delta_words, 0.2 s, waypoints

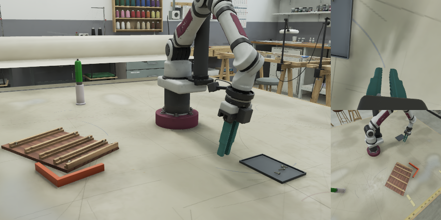R 157 322 779, -17 98 11, -77 -6 -64, 12. Camera 379, 0 26 97, 100 0 0

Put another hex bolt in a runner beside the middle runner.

R right 52 down 2 near 13 tipnear 3 cw 2 tipright 4 close 1
